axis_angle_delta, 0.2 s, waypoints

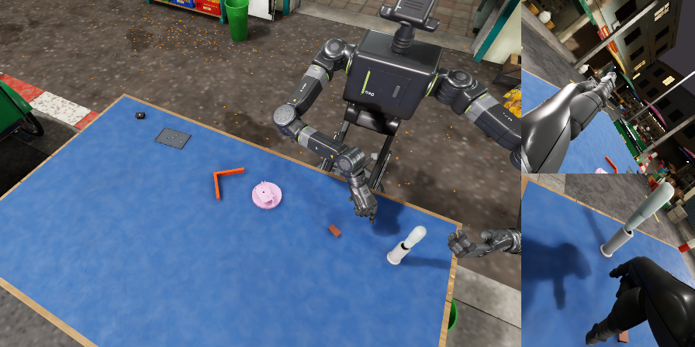R 482 99 88, 0 0 -100, 50 87 0, 68, tips 15 -11 124, 16 101 125, 7 43 74, -10 40 66, -22 39 60. L 589 305 365, -16 -98 12, -98 15 -14, 0, tips 64 -96 79, 23 -80 105, 5 -84 111, -13 -79 106, -31 -69 91. Base. Camera 1129 31 1065, -52 -28 -81, -46 89 -1

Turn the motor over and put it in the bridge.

right position: 0.0 0.0 0.0; gripper: 6.8; thumb: 0.0 0.0 0.0; index: -0.1 0.2 -0.1; middle: 0.0 0.0 0.0; ring: 0.0 0.0 0.0; little: 0.0 0.0 0.0
left position: 0.0 0.1 0.0; rotation: 0.98 0.15 -0.09 0.1; thumb: 0.0 0.0 0.1; index: 0.0 0.0 0.0; middle: 0.0 0.0 0.0; ring: 0.0 0.0 0.0; little: 0.0 0.0 0.0
base: -0.1 -1.3 0.0
